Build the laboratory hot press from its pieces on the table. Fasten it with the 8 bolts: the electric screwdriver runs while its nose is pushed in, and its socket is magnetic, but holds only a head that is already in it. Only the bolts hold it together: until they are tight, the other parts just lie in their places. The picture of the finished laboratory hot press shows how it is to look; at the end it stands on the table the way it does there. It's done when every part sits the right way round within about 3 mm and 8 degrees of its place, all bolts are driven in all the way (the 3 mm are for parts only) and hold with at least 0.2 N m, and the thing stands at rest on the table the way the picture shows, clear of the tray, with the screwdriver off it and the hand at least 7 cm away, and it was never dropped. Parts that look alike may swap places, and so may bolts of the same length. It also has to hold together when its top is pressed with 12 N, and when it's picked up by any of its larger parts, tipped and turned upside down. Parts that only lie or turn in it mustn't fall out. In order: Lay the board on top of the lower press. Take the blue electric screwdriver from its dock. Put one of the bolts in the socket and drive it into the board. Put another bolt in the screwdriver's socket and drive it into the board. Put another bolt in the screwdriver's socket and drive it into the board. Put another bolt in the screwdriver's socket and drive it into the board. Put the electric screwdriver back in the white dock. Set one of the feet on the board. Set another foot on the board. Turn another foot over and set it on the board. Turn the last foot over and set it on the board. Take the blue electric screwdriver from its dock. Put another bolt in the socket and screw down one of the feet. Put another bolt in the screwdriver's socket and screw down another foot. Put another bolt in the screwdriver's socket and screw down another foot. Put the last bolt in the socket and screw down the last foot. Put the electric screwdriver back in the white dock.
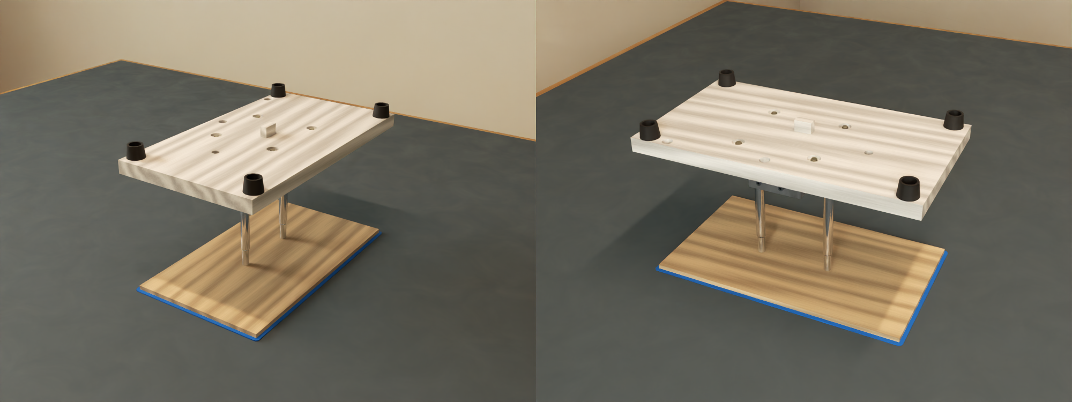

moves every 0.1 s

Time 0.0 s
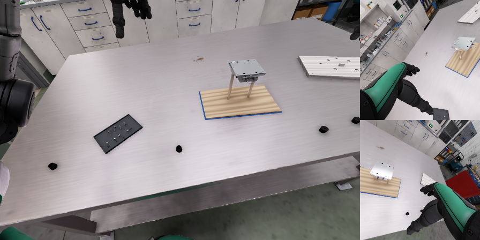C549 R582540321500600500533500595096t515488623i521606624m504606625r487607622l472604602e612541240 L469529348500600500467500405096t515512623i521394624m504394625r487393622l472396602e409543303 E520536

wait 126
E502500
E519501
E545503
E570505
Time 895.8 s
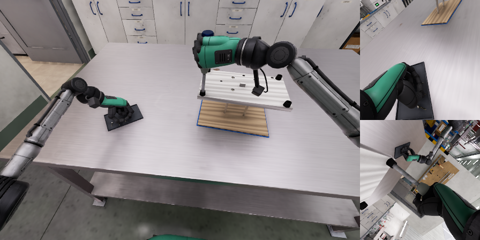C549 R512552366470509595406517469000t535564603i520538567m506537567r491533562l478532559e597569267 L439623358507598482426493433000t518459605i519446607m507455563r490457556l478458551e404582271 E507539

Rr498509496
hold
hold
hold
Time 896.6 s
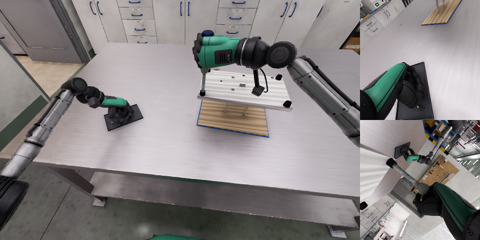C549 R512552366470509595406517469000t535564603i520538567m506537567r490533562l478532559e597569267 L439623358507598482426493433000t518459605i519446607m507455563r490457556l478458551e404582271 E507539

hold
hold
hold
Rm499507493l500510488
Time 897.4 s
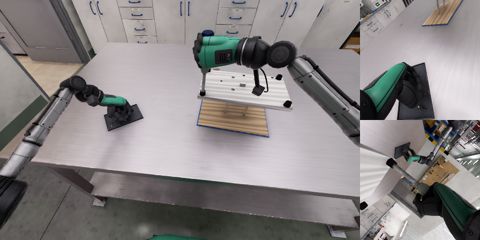C549 R513552366470509595406517469000t535564603i520539567m505537567r491533562l478532559e597569267 L439621358507598482427492433000t518459605i519446607m507455563r490457556l478458551e403581271 E507539

Rr499510496 L500493501501493500500
L499496500501488500500
L499498500502484501500
L500499500503482501500e498508484
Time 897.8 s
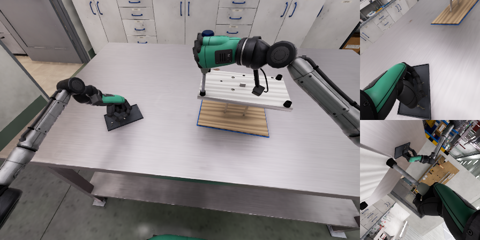C549 R513552366470509595406517469000t535564603i520539567m505537567r491533562l478532559e597569267 L438620358509599485441494420000t518459605i519446607m507455563r490457556l478458551e401582267 E507539

Rm500508494 L500499500503481501500
Ri501507489 L500498501504481501500
L500499501504482501500
L501499500504482501500
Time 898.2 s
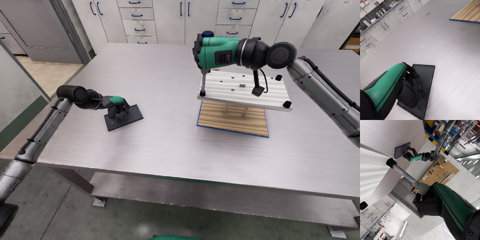C549 R513552367470509595406517469000t535564603i520539567m505537567r491533562l478532559e597569267 L438619359511599494465498406000t518459605i519446607m507455563r490457556l478458551e401586261 E507539

L501499500504482501500
R500506500 L500499500504482500500
L500499500504482500500
L500500500504481501500
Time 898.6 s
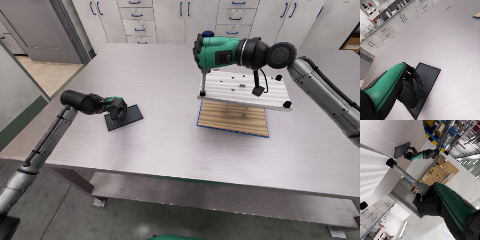C549 R513552367470509595406517469000t535564603i520539567m505537567r491533562l478532559e597569267 L439619359511599503491504400000t518459605i519446607m507455563r490457556l478458551e402589256 E507539

L501500501504481501500
L501500501504482500500
R499506500m501507493 L501500501504482499500
L501500501504482499500
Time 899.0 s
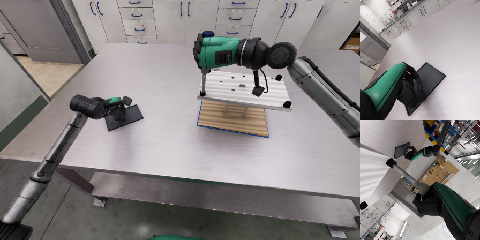C549 R513552367470509595406517469000t535564603i520539567m506537567r491533562l478532559e597569267 L439618360510599512519510402000t518459605i519446607m507455563r490457556l478458551e407594253 E507539

L501500501503482499500
L501500501503481499500
L501501502502481499500
Rm499508493l500510489 L501501502502481498500
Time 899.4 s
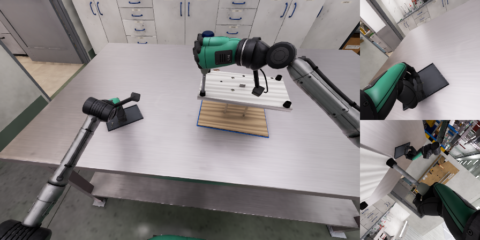C549 R513552367470509595406517469000t535564603i520539567m506537567r491533562l478532559e597569267 L439618360508598518545513412000t518459605i519446607m507455563r490457556l478458551e415598253 E507539

L500500502502482498500
Ri500507489 L500501502501482498500
L501501502500481498500
Rm500508494 L501501502500481498500
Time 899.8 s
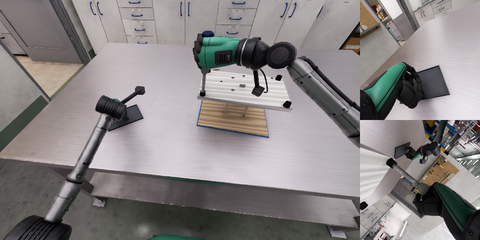C549 R513552367470509595406517469000t535564603i520539567m505537567r491533562l478532559e597569267 L439618361506597522568512428000t518459605i519446607m507455563r490457556l478458551e424600255 E507539

L501501501500482498500
L500502501499482497500
L500501502499481497500e515499514
L501501502499481498500e507495517
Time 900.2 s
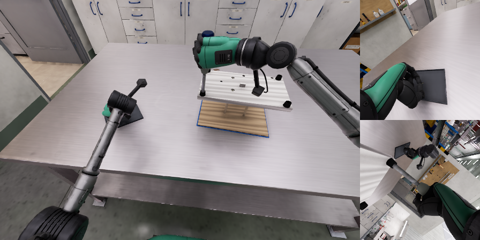C549 R513552367470509595406517469000t535564603i520539567m505537567r491533562l478532559e597569267 L439619362504597523585508449000t518459605i519446607m507455563r490457556l478458551e431600259 E507539

L501502501498481498500
L500501502498481498500e508493518
L501502502498482498500e504491519
L500502502498482498500
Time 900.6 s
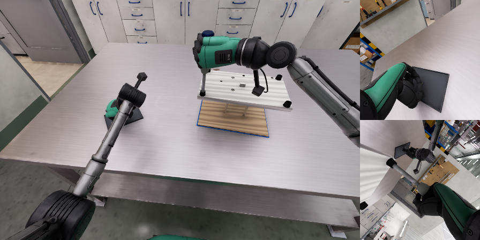C549 R513552366470509595406517469000t535564603i520539567m505537567r491533562l478532559e597569267 L439619362501598521596505474000t518459605i519446607m507455563r490457556l478458551e434597267 E507539

L500502501498482498500
L501502501498482499500
Rl499510489 L500501501498485500500
L500501501498488500500
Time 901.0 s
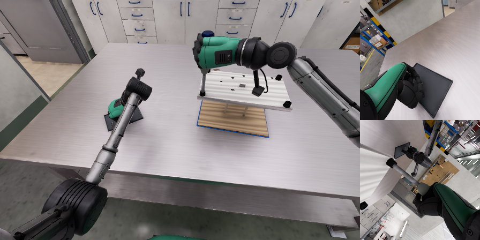C549 R513552367470509595406517469000t535564603i520539567m505537567r491533562l478532559e597569267 L439620362498598519600503498000t518459605i519446607m507455563r490457556l478458551e440595273 E507539

Rm500507493 L500502501499491500500
L500502501500494500500
L500505500500497500500t501496499
L501507501
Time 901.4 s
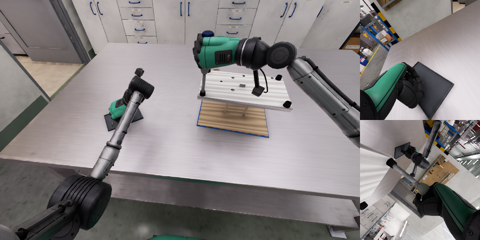C549 R513552366470509595406517469000t535564603i520539567m506537567r491533562l478532559e597569267 L439622362496598518600503505000t518459606i519446607m507455563r490457556l478458551e443593275 E507539

L500508501
L500506500
L500504500t500499499i500502499
Lt500501500i500499500
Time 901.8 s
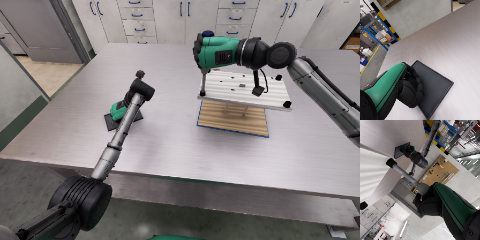C549 R513552366470509595406517469000t535564603i520539567m506537567r491533562l478532559e597569267 L439624362496598518600503505000t519459606i519446607m507455563r490457556l478458551e443594274 E507539

hold
Ri501507488 Lt500502500i500498500
hold
Lt500502500
Rl500510488 Lt500506501i500496500
Lt500507502
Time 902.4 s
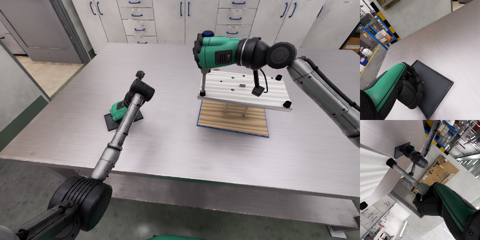C549 R513552367470509595406517469000t535564603i520538567m506537567r491533562l478532559e597569267 L439624362496598518600503505000t519461605i519443607m507455563r490457556l478458551e443594274 E507539

Lt500506501
Rm500508494 Lt500505501
Lt499503501
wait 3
Lt499501501
Ri500507489 Lt499500501
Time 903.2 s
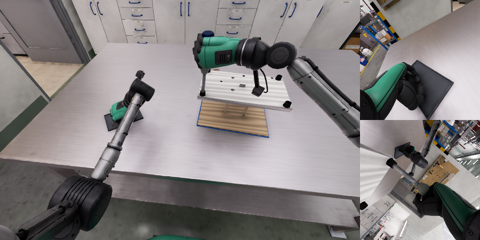C549 R513552367470509595406517469000t535564603i520538567m506537567r491533562l478532559e597569267 L439624362496598518600503505003t518466606i519440607m507455563r490457556l478458551e443594274 E507539

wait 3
Lt499500501
hold
Rl500510489
hold
Rm499508493 L499498500500502500500t500500501
L499493501500506500500
L500491501500511500500m500501502r500501502l500501501
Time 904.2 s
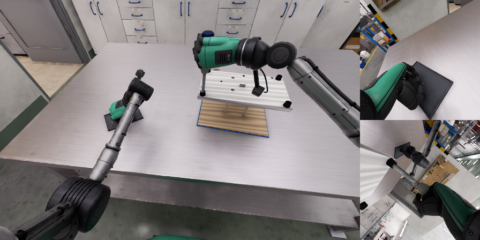C549 R513552366470509595406517469000t535564603i520538567m505537567r491533562l478532559e597569267 L439622362498598518600503499003t518466607i519440607m507455563r490457556l478458551e442594274 E507539

L500493500500515500500t499500499i499500500m500501506r500501504l500502504e484505492
L499497500500518500500t499501499m500502507l500501503
L499498501500519500500i499499501m499500506r500501506l501501505
Ri501507489 L499498501500519500500m499500505r500500504
